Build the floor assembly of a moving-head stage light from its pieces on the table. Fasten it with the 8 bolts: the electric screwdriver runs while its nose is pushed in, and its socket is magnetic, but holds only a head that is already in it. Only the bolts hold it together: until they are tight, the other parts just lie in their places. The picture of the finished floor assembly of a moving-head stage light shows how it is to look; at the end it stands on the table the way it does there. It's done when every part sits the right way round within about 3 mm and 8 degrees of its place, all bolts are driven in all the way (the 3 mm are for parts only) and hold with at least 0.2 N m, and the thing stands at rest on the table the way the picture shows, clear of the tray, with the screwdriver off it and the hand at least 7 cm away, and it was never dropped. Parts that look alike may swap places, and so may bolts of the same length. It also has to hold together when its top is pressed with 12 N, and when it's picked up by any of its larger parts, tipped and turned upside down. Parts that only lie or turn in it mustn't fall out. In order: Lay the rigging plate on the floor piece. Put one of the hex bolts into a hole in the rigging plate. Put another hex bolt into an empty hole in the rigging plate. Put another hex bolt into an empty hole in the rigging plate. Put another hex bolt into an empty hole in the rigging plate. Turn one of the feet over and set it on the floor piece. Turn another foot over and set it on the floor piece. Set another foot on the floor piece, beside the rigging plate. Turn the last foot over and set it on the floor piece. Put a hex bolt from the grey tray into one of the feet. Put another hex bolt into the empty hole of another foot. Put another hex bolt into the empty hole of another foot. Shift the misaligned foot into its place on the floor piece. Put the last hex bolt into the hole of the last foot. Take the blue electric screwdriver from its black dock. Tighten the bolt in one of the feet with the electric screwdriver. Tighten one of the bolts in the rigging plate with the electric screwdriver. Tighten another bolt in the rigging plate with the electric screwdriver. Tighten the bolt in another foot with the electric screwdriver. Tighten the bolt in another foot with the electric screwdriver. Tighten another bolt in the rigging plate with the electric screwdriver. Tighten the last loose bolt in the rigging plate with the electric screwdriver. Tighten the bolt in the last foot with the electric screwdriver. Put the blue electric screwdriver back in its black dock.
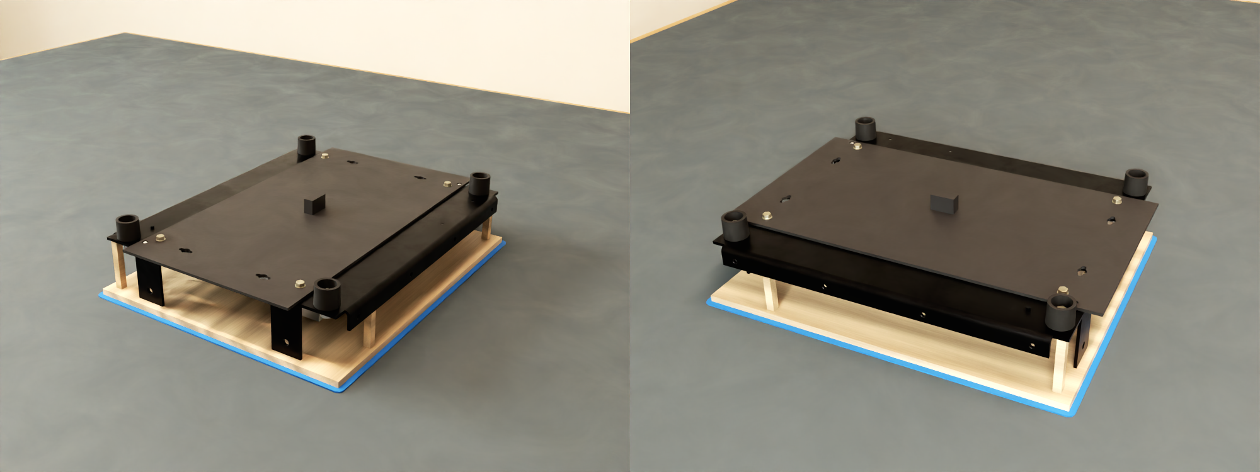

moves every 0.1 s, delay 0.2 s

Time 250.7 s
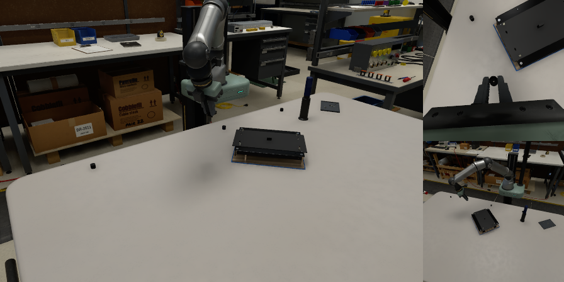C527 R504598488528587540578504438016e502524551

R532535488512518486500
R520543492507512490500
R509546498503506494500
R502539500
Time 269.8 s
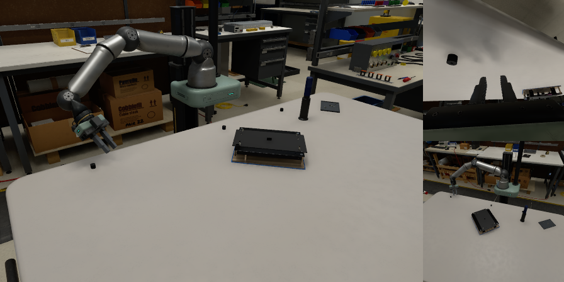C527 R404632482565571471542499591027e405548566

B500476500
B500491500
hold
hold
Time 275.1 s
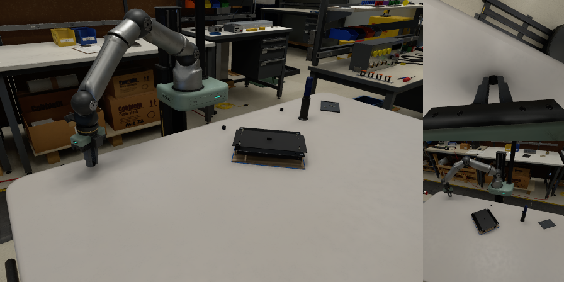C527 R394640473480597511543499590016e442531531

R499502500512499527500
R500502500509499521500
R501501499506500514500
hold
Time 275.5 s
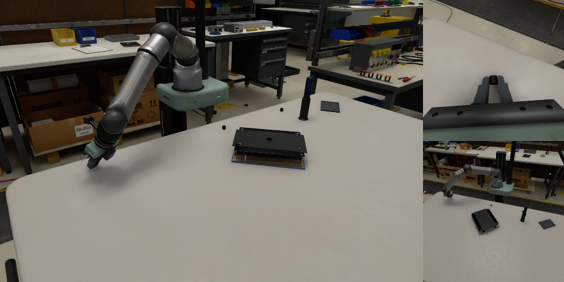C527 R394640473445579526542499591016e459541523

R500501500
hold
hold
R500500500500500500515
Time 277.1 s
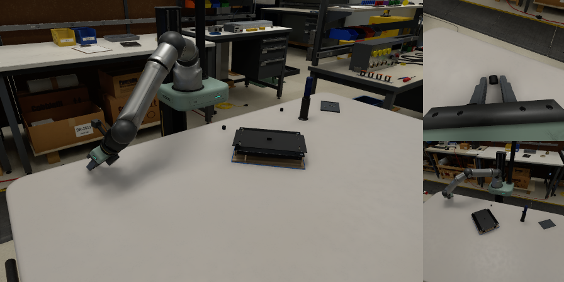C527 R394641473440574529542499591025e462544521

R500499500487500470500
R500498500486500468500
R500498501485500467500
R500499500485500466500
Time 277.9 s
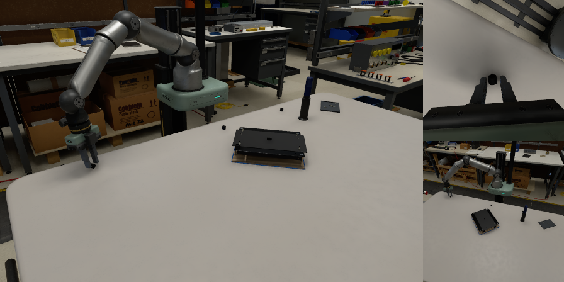C527 R394640473525596490542498591025e414534546

R499500501487500471500
R499501501489500478500
R499500500493500486500
R500500500497500493500
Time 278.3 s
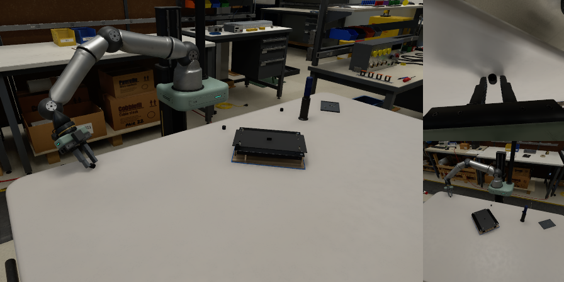C527 R394640473558577475542498591025e399546555

hold
hold
hold
hold
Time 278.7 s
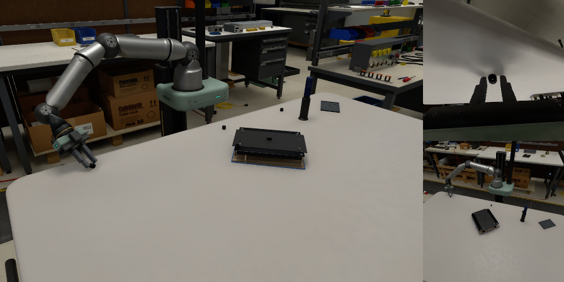C527 R394640473565571471542499591025e395553557

hold
hold
hold
R499502500
R498503499500499500500
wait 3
R500500500500500500475
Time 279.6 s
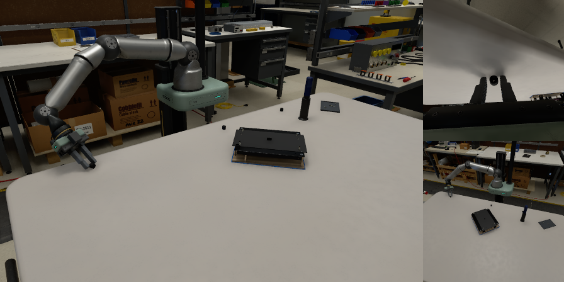C527 R393641473565571472541499591025e395554557

hold
hold
hold
hold
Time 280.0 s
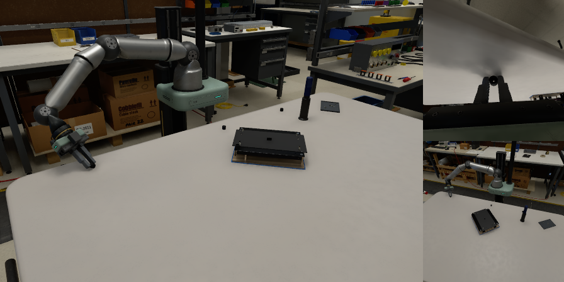C527 R393641473565571472541499591016e395554557

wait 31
R500496500
R500487501
R505477502501501501500
R516472504503504505500
R527473508504508509500
R536481512506511511500
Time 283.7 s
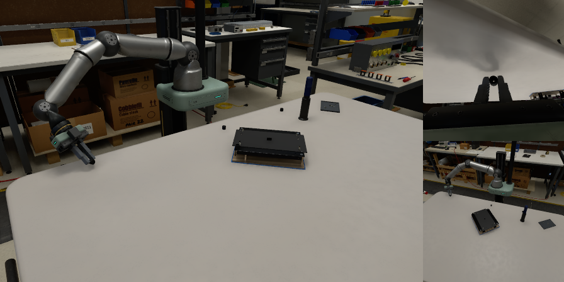C527 R394635473564571472542499591016e396549558

R540489515507512512500
R541494516508512512500
R541495517509513512500
R542496516510513512500
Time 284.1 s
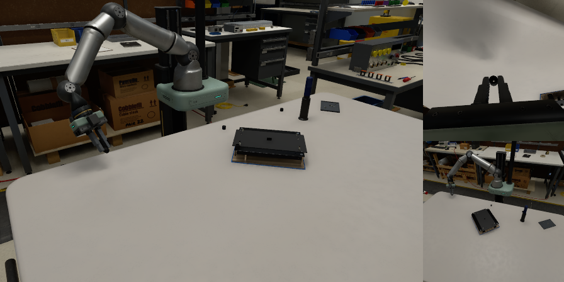C527 R409627478548583469555499583016e406523562

R543497516511513512500
R544497517511513511500
R544496517511513510500
R544495518512513510500
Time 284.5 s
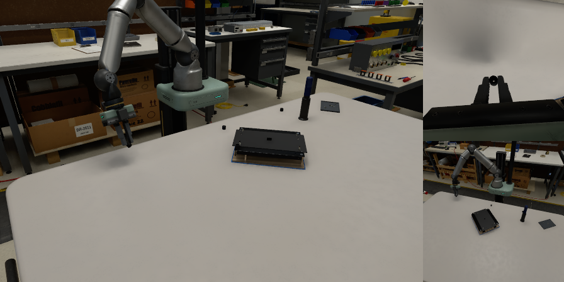C527 R427625485526593475571499570016e428504560

R544496518513513509500
R545497518514513509500
R545497518514513508500
R546497518514513507500
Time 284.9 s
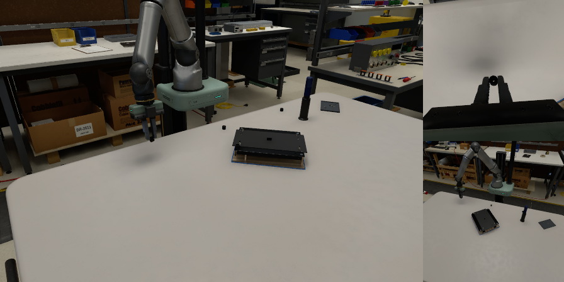C527 R449623493506599491585499552016e462495556

R545497518514513507500
R545498519515513506500
R545498519515514505500
R544497518515514504500
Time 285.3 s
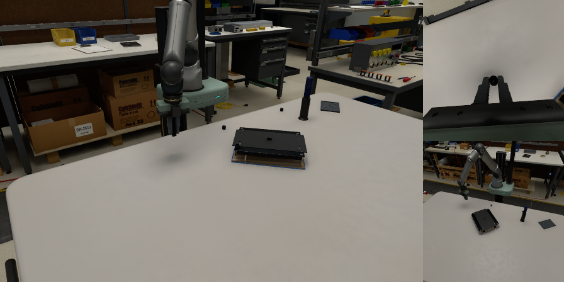C527 R467621500496599509593500536016e477496555

R545498518515513503500
R547499518515513502500
R547499518515513502500
R548500518516513501500
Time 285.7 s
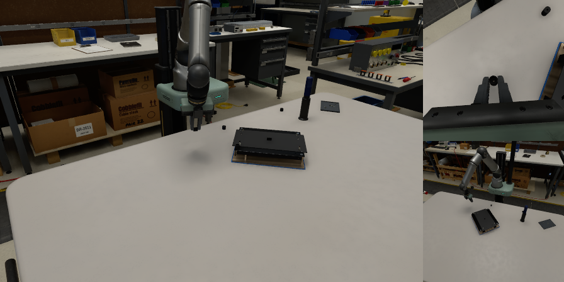C527 R490620509494593535599501514016e491501551

R548500519516514500500
R547499518515514499500
R546499516514513498500
R544502516514513498500
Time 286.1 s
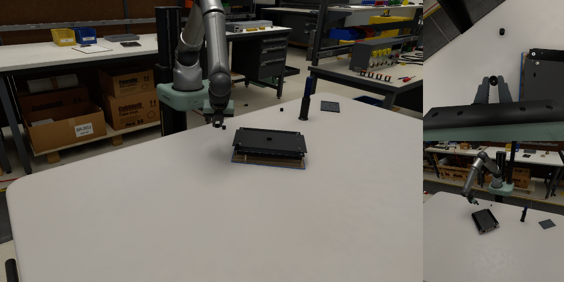C527 R511620517502582557600502493016e498508546

R537507514512511498500
R523512509507507498500
R510514504503503498500
R503508501501501499500
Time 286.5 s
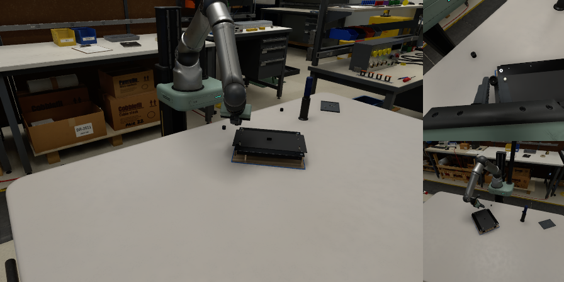C527 R527621523514571569597503478016e501514542

R501502500
R500500500
hold
hold
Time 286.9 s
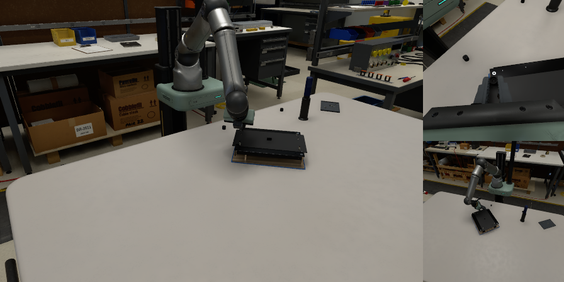C527 R530625524517569571597502475016e502517540

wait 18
R501501504
R504504511
R505506514
R504508513
R502507508
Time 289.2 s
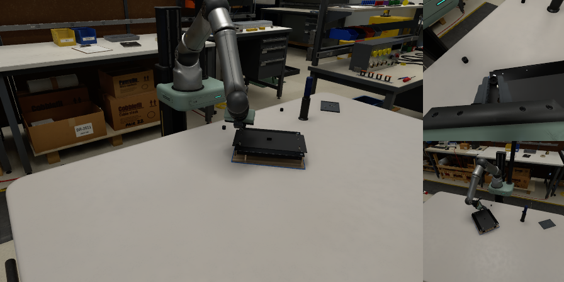C527 R532626528517569571597502475016e503517541

R501505503
R500503501
hold
hold
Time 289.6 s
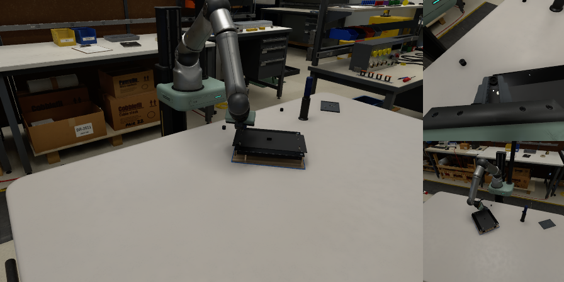C527 R532628530517569571597502475016e504517541

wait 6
R500502500500500500515
R500502500500500500508
hold
hold
hold
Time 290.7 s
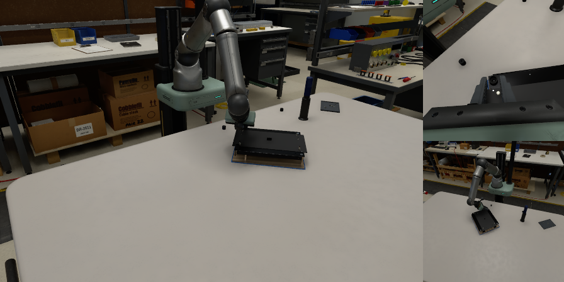C527 R532629530517569571597502475024e504517541

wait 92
R500496500
R500486501
R503478505499500500500
R511475515496501501500
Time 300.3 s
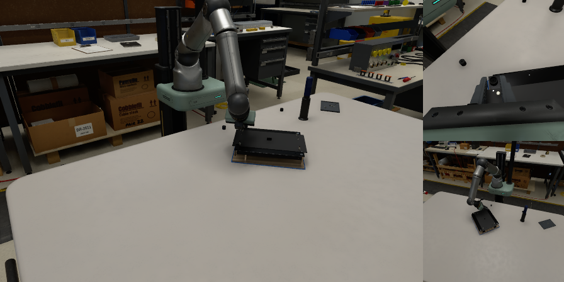C527 R532627530517569571597502475024e503517541

R519478526493502502500
R524486533491502502500
R527495536490502502500
R528500538490502503500
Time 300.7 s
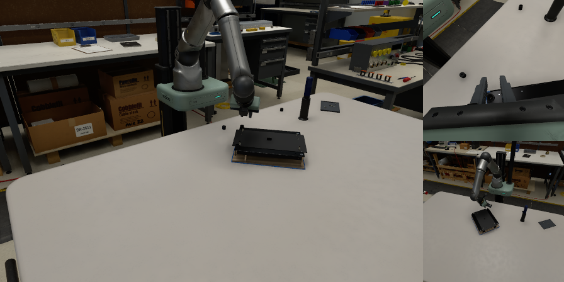C527 R538618538517574565596501473024e504506551

R527502538490502503504
R526503536490502503500
R527504536489503503497
R527505537489503503500
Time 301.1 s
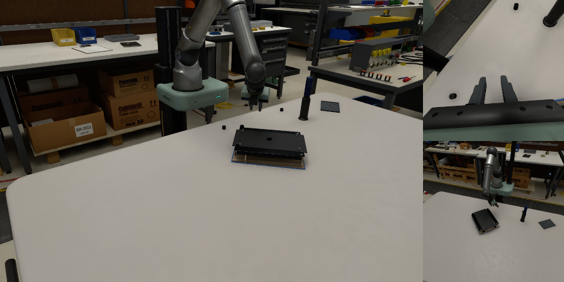C527 R550618554515584552595501470028e508497565

R526505538490502503500
R527505537490502503500
R527506537489503503500
R526506537490503503500
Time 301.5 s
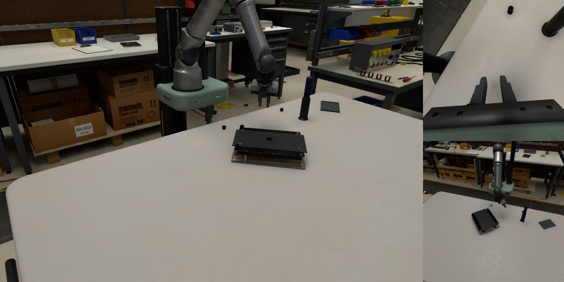C527 R563620571512592537594501466025e513492579

R527506536490502503500
R528506536490502504505
R528506537490503504500
R528507537490503503497
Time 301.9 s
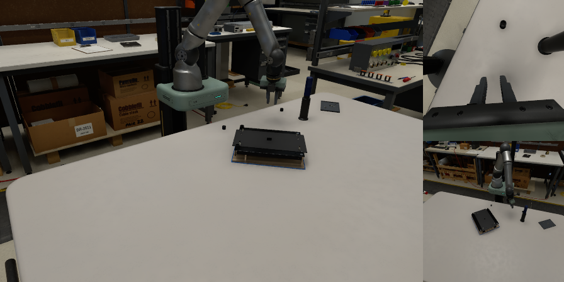C527 R576623589507598520593501462030e522493597

R527509537490502503500
R525512536490502504500
R520514530492502503500
R512517517495501501500
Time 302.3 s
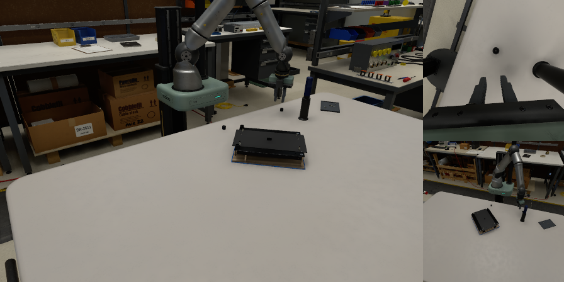C527 R587626603503600506591500459027e530496611

R505515506
R501508502
R500502501500500500500
hold
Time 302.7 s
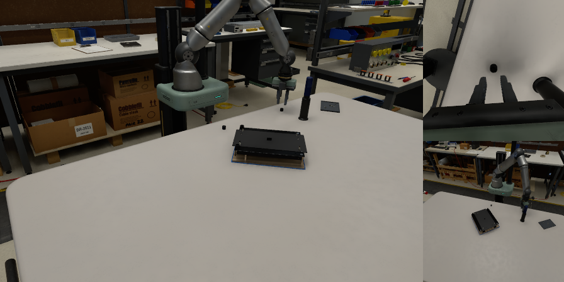C527 R592633609501600500591499458027e537503622

hold
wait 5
R502505502
R504512506
R504517507
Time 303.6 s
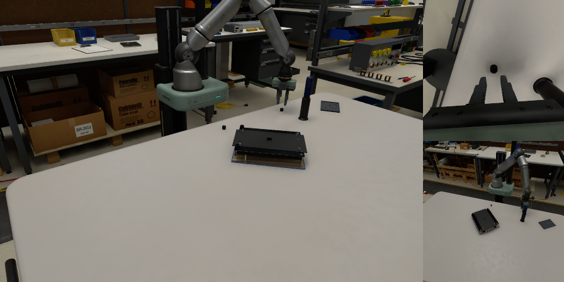C527 R592633609501600500591499458027e537504622

R502517504
R501513501
R501507500
R501503500
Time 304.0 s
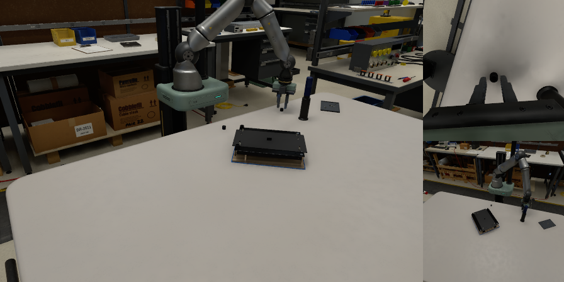C527 R593639612500600500591500458027e541507623

R501501500
hold
R500500500500500500473
hold
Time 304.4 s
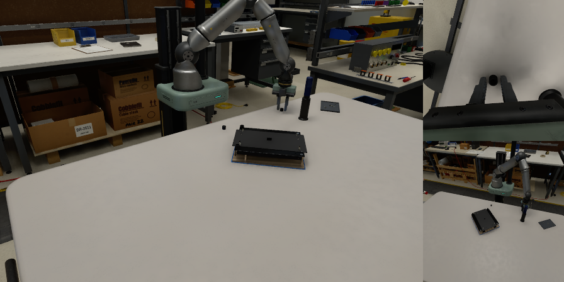C527 R593641612500600500591500458027e542509623

hold
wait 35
R500497500
R500488500
R501476499
